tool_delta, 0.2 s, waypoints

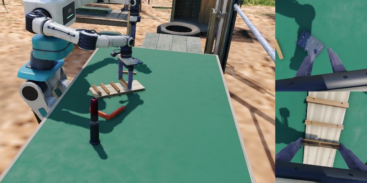R -30 793 1595, 0 100 0, -45 0 89, 119. L 6 671 2070, 0 100 0, 13 0 99, 44. Base. Camera 1598, 3 47 88, 100 -6 0

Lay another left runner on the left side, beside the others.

R500501503500500500490 B500500500
